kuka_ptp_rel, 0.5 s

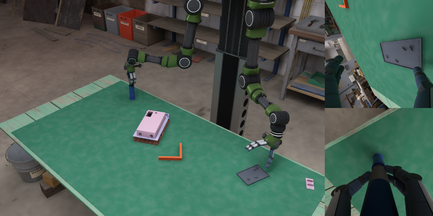R joints 49 1 100 -33 -81 -119, 320 -573 146, 3 2 -100, 34 94 3, 26, tips 0 -23 144, 12 20 147, -12 20 146. L joints 57 -6 95 8 -74 -92, 399 487 105, 72 -26 -65, -45 53 -71, 126, tips 0 85 140, 12 -83 141, -12 -84 141. Torso joints 735. Base. Camera 1633 964 1231, -61 -57 -55, -68 73 -1

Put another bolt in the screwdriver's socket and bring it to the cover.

R: GRIP(11.4)
L: PTP_REL {A1 -2.46, A2 2.00, A3 -3.00, A4 -3.68, A5 4.97, A6 -16.18}
